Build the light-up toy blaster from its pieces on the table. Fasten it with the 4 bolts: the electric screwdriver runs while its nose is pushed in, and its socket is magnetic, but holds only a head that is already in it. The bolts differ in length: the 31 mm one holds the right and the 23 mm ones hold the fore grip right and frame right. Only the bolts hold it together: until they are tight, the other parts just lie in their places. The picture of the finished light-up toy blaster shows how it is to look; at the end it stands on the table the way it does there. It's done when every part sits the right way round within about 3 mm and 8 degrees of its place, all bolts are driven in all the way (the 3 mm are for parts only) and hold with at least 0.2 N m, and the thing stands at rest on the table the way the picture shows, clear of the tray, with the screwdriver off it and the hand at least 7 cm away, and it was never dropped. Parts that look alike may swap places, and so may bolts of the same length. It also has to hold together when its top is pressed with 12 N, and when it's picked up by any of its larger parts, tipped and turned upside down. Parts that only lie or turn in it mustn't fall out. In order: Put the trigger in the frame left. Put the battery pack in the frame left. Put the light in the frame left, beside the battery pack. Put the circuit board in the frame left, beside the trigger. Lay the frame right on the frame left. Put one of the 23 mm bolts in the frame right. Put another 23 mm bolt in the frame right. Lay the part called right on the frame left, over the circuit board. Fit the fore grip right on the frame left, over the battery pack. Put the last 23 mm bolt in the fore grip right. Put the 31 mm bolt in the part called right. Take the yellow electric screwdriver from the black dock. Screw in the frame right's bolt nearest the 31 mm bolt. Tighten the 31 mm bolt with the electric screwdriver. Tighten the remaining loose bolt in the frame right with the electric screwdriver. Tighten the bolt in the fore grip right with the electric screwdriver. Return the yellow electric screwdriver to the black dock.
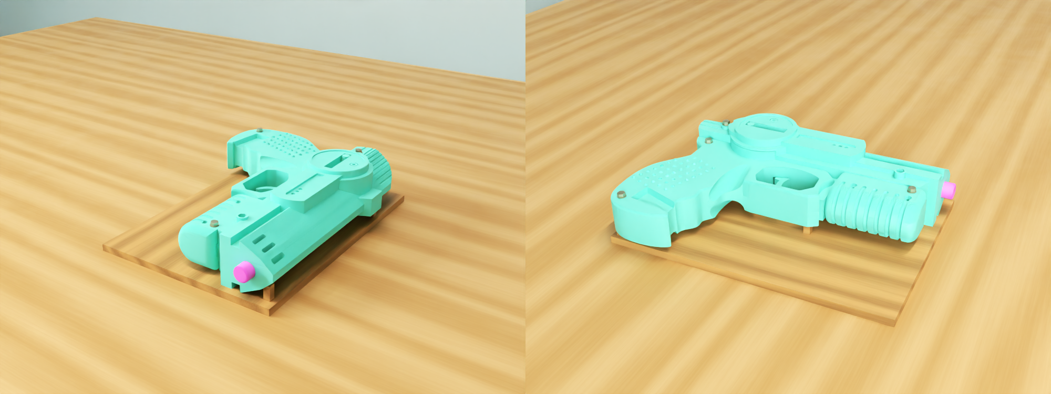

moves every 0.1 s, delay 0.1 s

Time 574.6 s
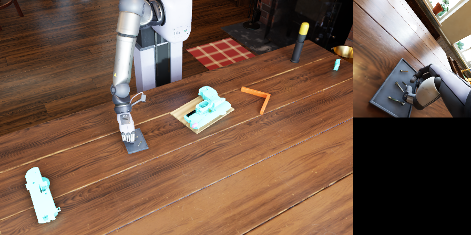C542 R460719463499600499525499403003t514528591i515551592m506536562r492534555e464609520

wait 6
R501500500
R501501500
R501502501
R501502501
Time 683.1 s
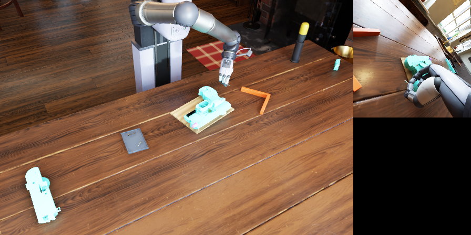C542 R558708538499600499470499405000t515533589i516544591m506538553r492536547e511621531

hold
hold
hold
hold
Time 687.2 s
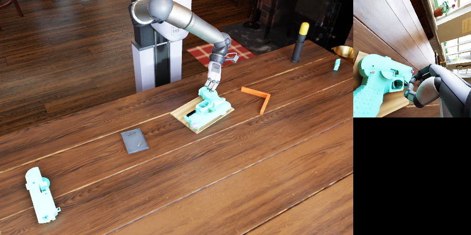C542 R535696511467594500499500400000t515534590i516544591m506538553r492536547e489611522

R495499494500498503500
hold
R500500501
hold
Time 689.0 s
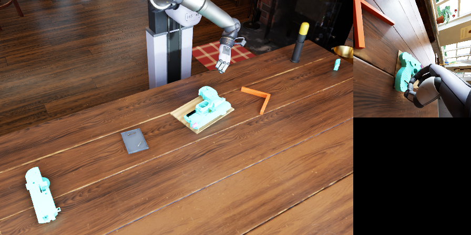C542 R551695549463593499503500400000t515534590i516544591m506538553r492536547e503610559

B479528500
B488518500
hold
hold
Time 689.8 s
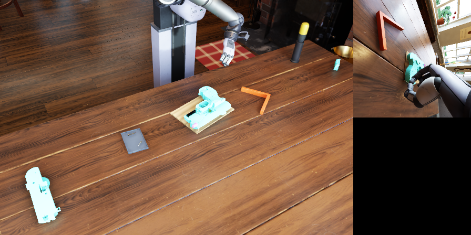C542 R556695561463593499503500400000t515534590i516544591m506538553r492536547e510610573

hold
hold
hold
hold
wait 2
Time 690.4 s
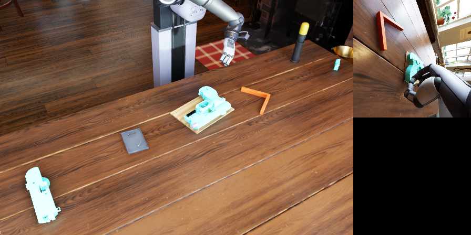C542 R556695561463593499503500400000t515534590i516544591m506538553r492536547e510610573

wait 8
R495499495500498502500
R489499488499496505500
R481499479499493508500
R475499472498491510500
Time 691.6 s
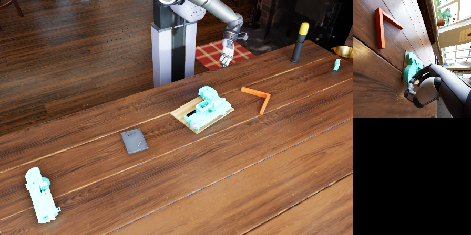C542 R554695558460592498506500400000t515534590i516544591m506538553r492536547e509610573

R470498467498490512500
R468497463498489514500
R468496463498488514500
R469496465497489513500
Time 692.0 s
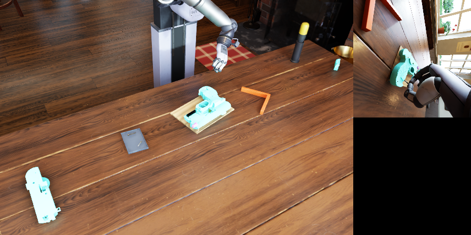C542 R543695546447585490518500402000t515534590i516544591m506538553r492536547e503609572

R473496471498490512500
R478497477498492510500
R483497483499494507500
R487498487499495505500
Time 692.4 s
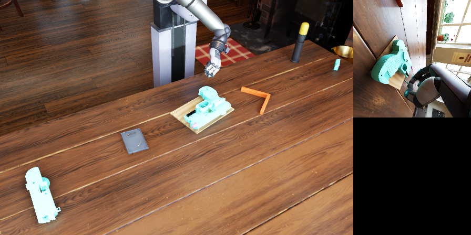C542 R533693535438576482530501405000t515534590i516544591m506538553r492536547e497607572

R491498492499497504500
hold
Rt500502500
hold
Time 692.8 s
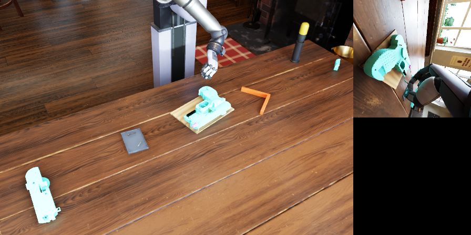C542 R529693532435573479533502406000t515534590i516544591m506538553r492536547e495607572

hold
hold
Rt500503499i501495497
hold
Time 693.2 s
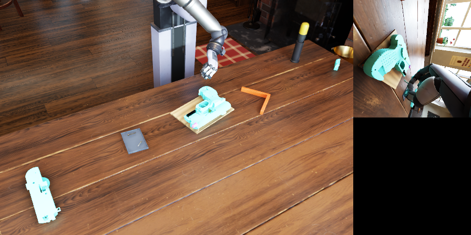C542 R530693532435573479533502406000t515534590i516544591m506538553r492536547e495607572

hold
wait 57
R501500501
R503505504499500501500
R506511507499500502500
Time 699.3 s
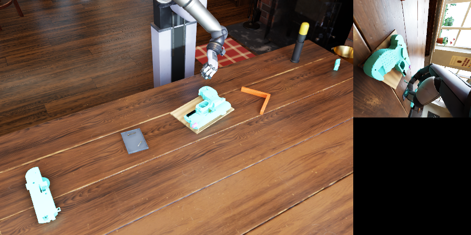C542 R530693532435573479533502406000t515534590i516544591m506538553r492536547e495607572

R509518511499500504500
R511522514499500505500
R510522513498500505500
R508519511e518517497
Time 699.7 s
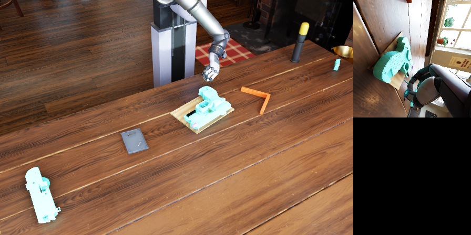C542 R532698535432570478533502406000t515534590i516544591m506538553r492536547e502610571

R505515507499500502500
R503512505
R501509503
R500507502
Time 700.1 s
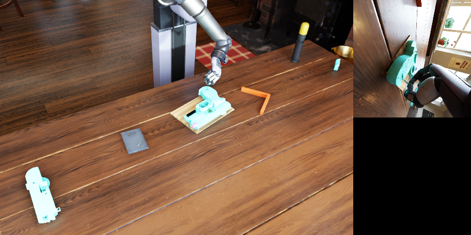C542 R534705537430568477533502406000t515534590i516544591m506538553r492536547e507615570

hold
R500502501
hold
hold
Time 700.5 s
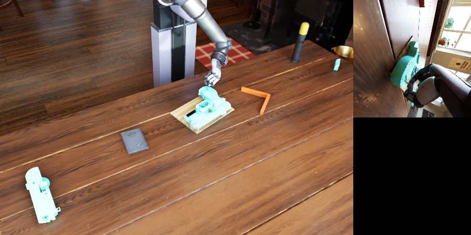C542 R534707538430568477533502406000t515534590i516544591m506538553r492536547e508617570

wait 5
Ri501496497
hold
hold
hold
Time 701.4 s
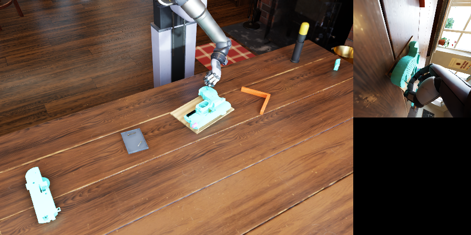C542 R534707538430568477533502406000t515534590i517544591m506538553r492536547e508617570

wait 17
R500500501
hold
R500501500
R501501500
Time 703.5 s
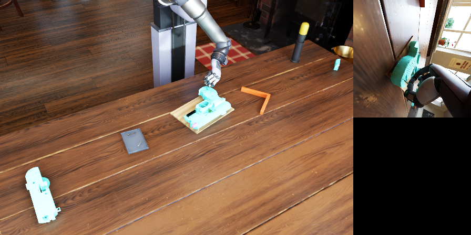C542 R534707538430568477533502406000t515534590i517544591m506538553r492536547e508617570

R501502500
hold
R500501501
R500500501499500501500
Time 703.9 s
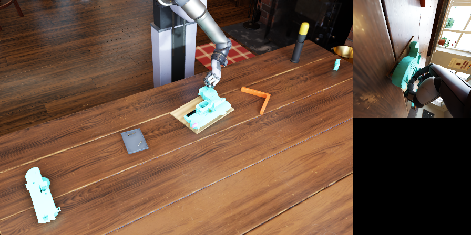C542 R534708538430568477533502406000t515534590i517544591m506538553r492536547e508618570

R500500501499500503500
R501500501498500505500
R501500501498500507500
R502500501497500508500
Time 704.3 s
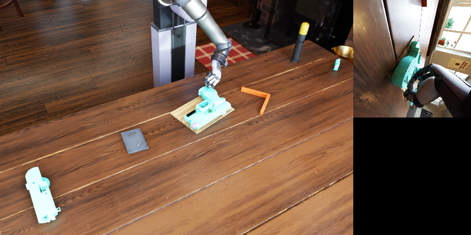C542 R534708537428566476533502405000t515534590i517544591m506538553r492536547e510618570

R502499501497500509500t501504498i500496498
R502499501497500509500t500504498i499498500
R502500502497500510500
R502500502497500510500i500497499
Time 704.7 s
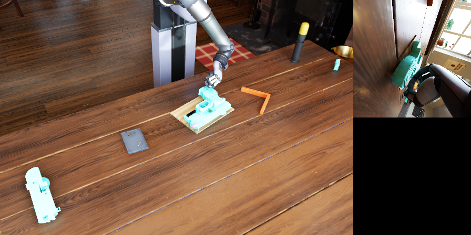C542 R534708537422557474532502405000t515535590i516543590m506538553r492536547e515620571

R503500502497500510500t501504498
R502500501497500509500
R502500501497500510500
R502500501497500510500
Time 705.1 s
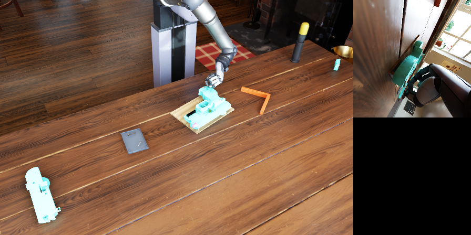C542 R535707538416546473532503405000t515535590i516543591m506538553r492536547e520623573

R502501502496500511500
R502500502497500508500
hold
hold
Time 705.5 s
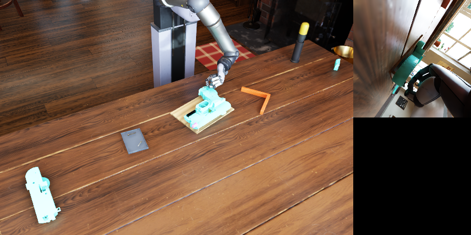C542 R535707538411534471532503405000t515535590i516543591m506538553r492536547e525627574

hold
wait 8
R500500501500500501500
R501501501499500504500
R501501501498500505500
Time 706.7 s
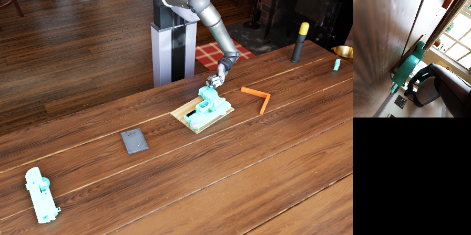C542 R535707538410533471532503405000t515535590i516543591m506538553r492536547e526627575

hold
R500500501
R500501501
hold
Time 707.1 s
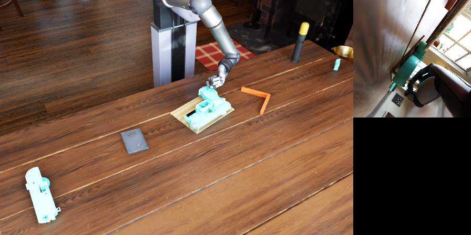C542 R535708538409529471531503405000t515535590i516543591m506538553r492536547e528629575

R500501501
hold
R500500501
hold
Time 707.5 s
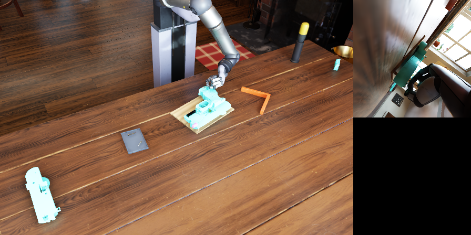C542 R535708538409529471531503405000t515535590i516543591m506538553r492536547e528630575

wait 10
Rt500501499i500500499m500500502r500499502
Rt500496500i499505501m500499506r500499504
Rt500492501i499508501r500498508
Ri499507501m499499506r500498506
Rm499500504r500499504
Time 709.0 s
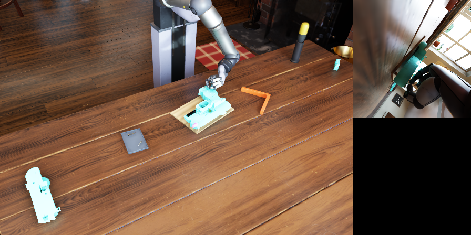C542 R535708538409529471531503405001t515530590i515549591m506537558r492534553e528630575

Rm500499503
Ri500501500m500500502
Rm500500501
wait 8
R500497501
R500494501
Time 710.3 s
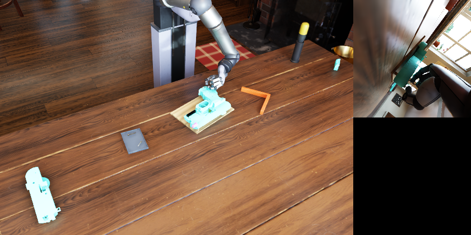C542 R535708538409529471531503405005t515527591i515552592m505536562r492533555e528630575

R500490500501500498500
R500489500501500496500
R498488499502500494500
R497488498502500492500
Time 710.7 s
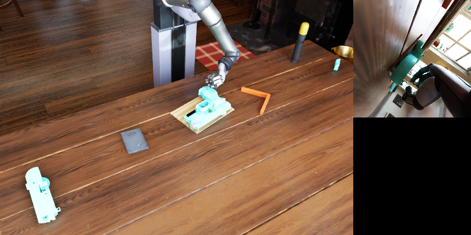C542 R535705538410532471532503405005t515527591i515552592m505536562r492533555e526627575

R496487498504500489500
R495484498504500486500
R495483497505500484500
R495484497505500484500
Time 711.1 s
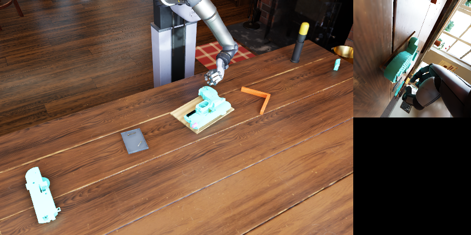C542 R534701537415545472532503405005t515527591i515552592m505536562r492533555e520620574

R496487497504500485500
R497489498503500488500
R498491498503500491500
R498493499502500493500
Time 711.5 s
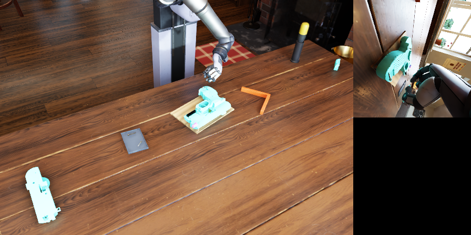C542 R533697536425561475533501406005t515527591i515552592m505536562r492533555e509612572

R499495500
R499497501501500498500
hold
hold
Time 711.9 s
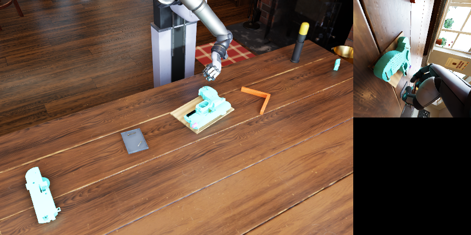C542 R533696535428565476533502406005t515527591i515552592m505536562r492533555e505610572

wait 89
Rt500501500i500499500
R499499500500500498500t500502499i500498499
R498500500502499494500t500505498i500496498m500500498r500501498
R495500499504499489500t500501500i500499500m500501500r500501500
R492501498505498485500i500501501m500500501r500500501
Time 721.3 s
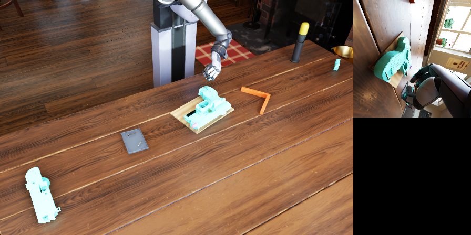C542 R532696535430567476533502406002t515529590i515550591m505536562r492534555e504610572

R490501498506498482500t500498501m500500501e457498495
R490502498507497480500
R490502498508497479500
R490502497508497479500
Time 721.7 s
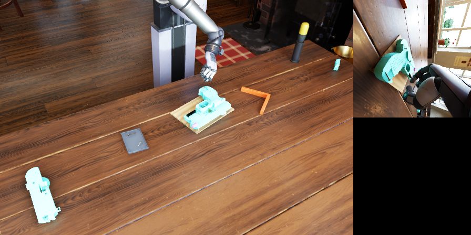C542 R530698534445581480536502407003t515528591i515551592m505537562r492534556e490609570

R490502497508497479500
R490502497507498479500
R489502498507498479500
R490502498507498480500e449521511
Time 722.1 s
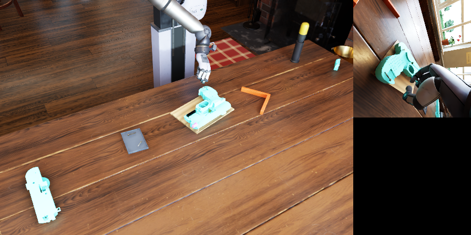C542 R527699533469594487540501408003t515528591i515551592m505537562r492534556e471611571

R492502498506497482500
R493502498505498486500
R495501499504498489500
R496501500503499492500
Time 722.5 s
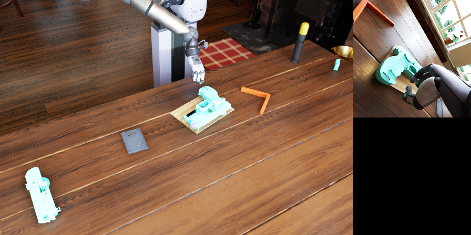C542 R525700533491599494542499409003t515528591i515551592m505537562r492534556e455618575

R498500500502499494500
R499500500501500497500
hold
hold
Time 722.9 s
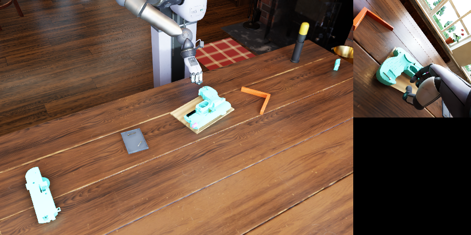C542 R524701533500600497543498410003t515528591i515551592m505537562r492534556e450621577

hold
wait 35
R504502502
R512508505
R519513508500499500500
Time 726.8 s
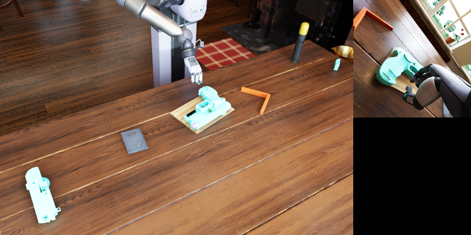C542 R525701533500600498543498410003t515528591i515551592m505537562r492534556e451621577

R522516509
R519515508
R515514506
R510512505
